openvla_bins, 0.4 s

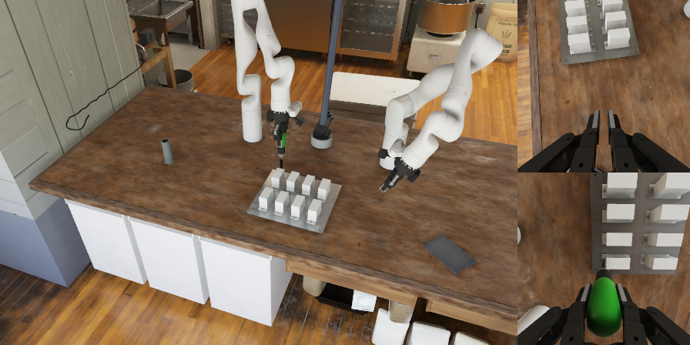R 90 -135 1740, 4 79 62, -38 59 -72, 34. L 447 42 1514, -33 58 74, 51 -55 66, 11. Camera 1190, -3 -78 -62

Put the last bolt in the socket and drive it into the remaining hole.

129 130 128 128 128 128 73 128 128 128 128 128 128 33
